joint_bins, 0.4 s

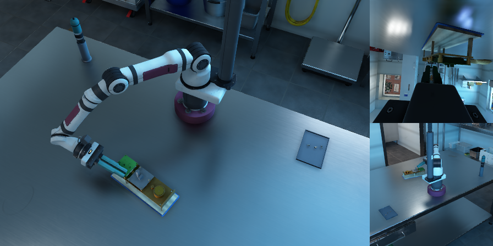R joints 36 78 54 5 129 -8, 423 -77 82, -2 95 -31, -100 -2 1, 6. Camera 804 348 1128, -52 -25 -82, -44 90 0

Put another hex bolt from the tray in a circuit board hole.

127 132 123 125 130 127 1
